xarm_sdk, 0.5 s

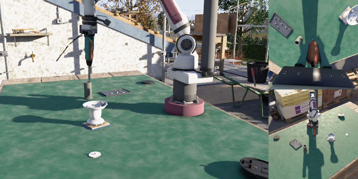R 370 -207 233, 4 -6 -100, 61 79 -2, 29. Camera 615 1044 391, -33 -91 -24, -94 34 -1
arm.set_servo_cartesian([370.3, -207.2, 233.3, -178.9, 3.9, 142.3])
arm.set_gripper_position(305)

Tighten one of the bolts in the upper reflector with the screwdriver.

arm.set_servo_cartesian([380.0, -83.2, 229.9, -178.9, 6.0, 160.3])
arm.set_gripper_position(0)
